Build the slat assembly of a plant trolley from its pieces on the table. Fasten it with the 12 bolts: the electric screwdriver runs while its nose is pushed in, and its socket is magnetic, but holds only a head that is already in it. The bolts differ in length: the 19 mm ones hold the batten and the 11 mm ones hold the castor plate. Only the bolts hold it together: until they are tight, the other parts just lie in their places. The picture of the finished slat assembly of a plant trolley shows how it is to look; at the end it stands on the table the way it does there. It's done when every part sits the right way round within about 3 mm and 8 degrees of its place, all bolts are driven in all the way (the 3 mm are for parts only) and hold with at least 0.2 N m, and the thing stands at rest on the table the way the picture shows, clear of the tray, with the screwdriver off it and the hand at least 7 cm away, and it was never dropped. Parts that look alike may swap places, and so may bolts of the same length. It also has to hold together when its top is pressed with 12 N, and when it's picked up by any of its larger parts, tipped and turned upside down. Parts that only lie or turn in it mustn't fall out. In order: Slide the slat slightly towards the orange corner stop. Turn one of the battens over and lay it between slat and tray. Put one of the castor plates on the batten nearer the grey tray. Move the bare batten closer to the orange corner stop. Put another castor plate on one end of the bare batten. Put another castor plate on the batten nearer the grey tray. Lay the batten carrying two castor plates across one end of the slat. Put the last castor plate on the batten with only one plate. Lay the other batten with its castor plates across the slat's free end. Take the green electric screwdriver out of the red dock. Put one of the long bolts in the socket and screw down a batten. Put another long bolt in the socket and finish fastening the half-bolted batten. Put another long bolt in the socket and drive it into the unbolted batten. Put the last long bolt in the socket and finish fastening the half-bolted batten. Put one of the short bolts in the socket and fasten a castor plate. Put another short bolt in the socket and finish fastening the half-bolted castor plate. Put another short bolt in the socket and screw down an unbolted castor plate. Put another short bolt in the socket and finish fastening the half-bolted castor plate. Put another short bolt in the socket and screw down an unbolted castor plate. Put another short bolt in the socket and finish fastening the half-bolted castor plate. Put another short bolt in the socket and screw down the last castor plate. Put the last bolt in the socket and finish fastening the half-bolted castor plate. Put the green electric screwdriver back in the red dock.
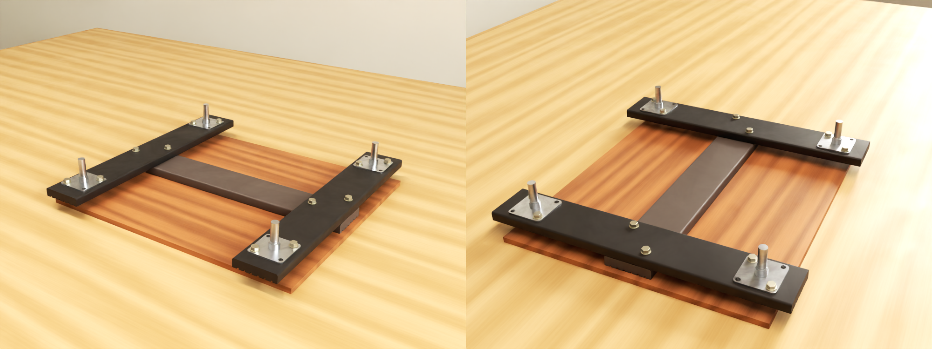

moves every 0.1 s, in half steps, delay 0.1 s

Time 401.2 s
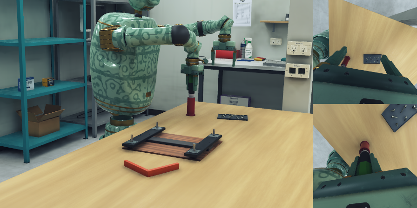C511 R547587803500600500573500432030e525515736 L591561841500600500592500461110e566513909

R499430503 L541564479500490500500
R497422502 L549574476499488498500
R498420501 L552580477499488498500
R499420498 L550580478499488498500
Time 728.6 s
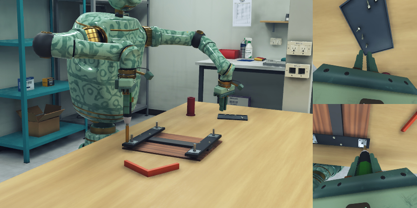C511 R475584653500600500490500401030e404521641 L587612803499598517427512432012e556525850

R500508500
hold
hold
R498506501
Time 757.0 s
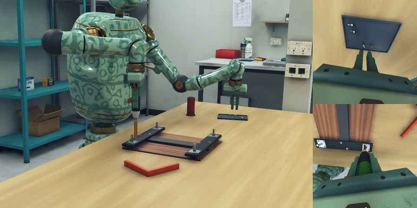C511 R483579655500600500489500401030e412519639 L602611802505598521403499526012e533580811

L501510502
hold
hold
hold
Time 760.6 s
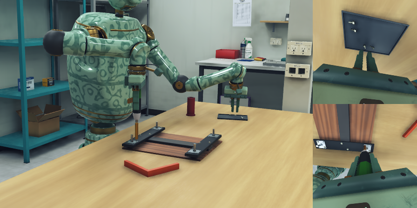C511 R484581656500600500489500401030e414519639 L603614802505597522403499523012e533580811

R501502502
R501502502
R499502503
R500502500
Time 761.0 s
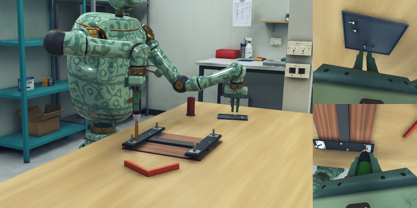C511 R484582656499600500489500401030e414519638 L603614802505597522403499523012e533580811

R500498500
hold
hold
hold
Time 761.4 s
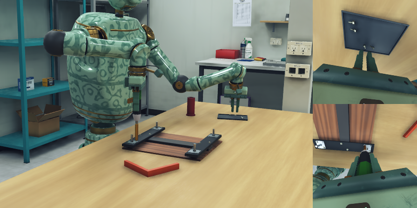C511 R484582656499600500489500401030e414519638 L603614802505597523403499523012e533580811

hold
hold
hold
hold
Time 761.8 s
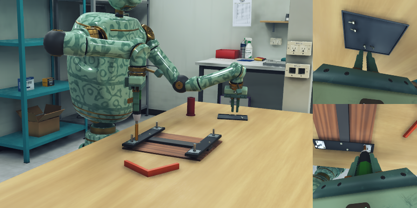C511 R484582656499600500489500401030e414519638 L603614802505597522403499523012e533580811

hold
R501500502
R501504502
R498506501
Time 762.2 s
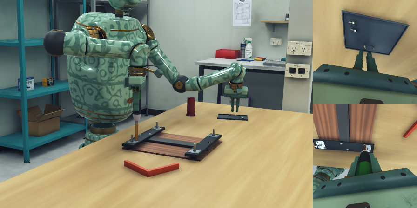C511 R484582656499600500489500401030e414519638 L603614802505597522403499523012e533580811

R498506501
hold
hold
R500506500
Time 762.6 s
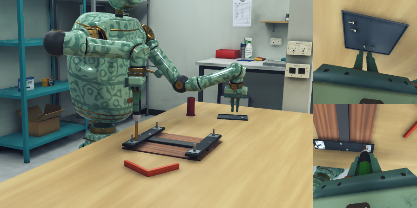C511 R484582656500600500489500401030e414519638 L602614803505597522403499523012e533580811

hold
hold
R501506502
hold
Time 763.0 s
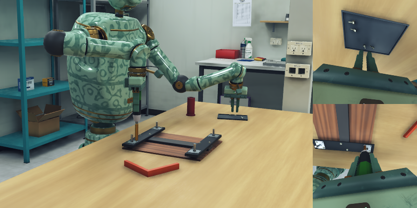C511 R484583656499600500489500401030e414519638 L602614803505597522403499523012e533580811

hold
R498506501
hold
hold
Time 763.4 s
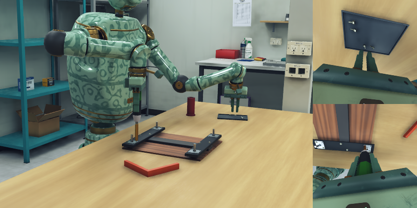C511 R484583656499600500489500401030e415520638 L602614803505597522403499523012e533580811

hold
R500506500
hold
R500506500
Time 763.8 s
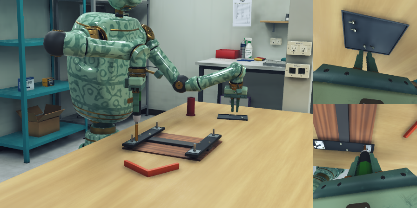C511 R484583656499600500489500401030e414520638 L602614803505597522403499523012e533580811

hold
hold
R501506502
hold
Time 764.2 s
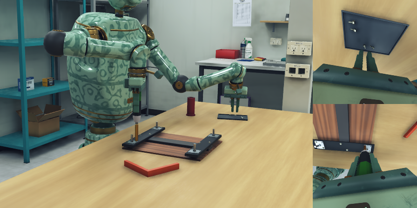C511 R484583656499600500489500401030e414520638 L602614803505597522403500523012e533580811

R500506500
hold
R498506501
hold
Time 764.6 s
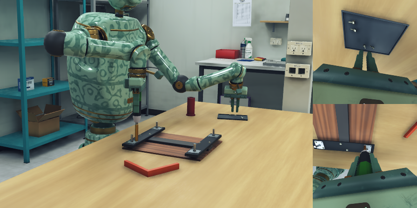C511 R484584656499600500489500401030e415520638 L602614803505597522403500523012e533580811

R500506500
R500506500
hold
hold
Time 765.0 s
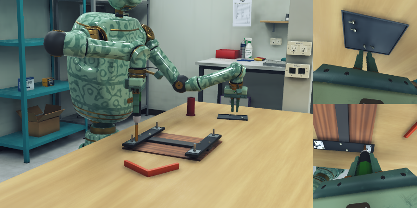C511 R484584656499600500489500401030e415520638 L602614803505597522403500523012e533580811

R500506500
hold
R501506502
hold
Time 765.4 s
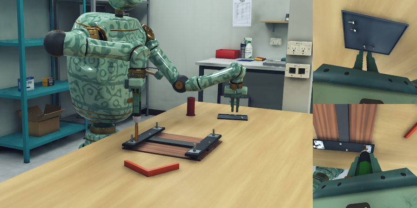C511 R484584656499600500490500401030e414520638 L602614803505597522403500523012e533580811

hold
R500506500
hold
Re492558503
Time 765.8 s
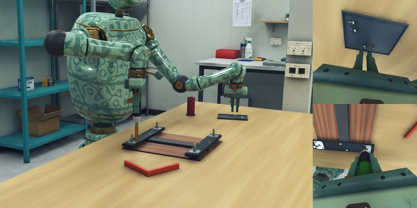C511 R484584656499600500489500401030e415520638 L602614803505597522403500523012e533580811

Le500500500
Re489536505
R497502499
R497502502
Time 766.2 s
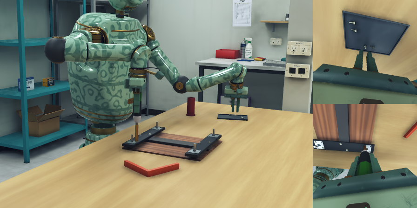C511 R484584656499600500489500401030e414526639 L603613802505597522403500523012e533580810

R500492500
R498486501
R498484501
hold
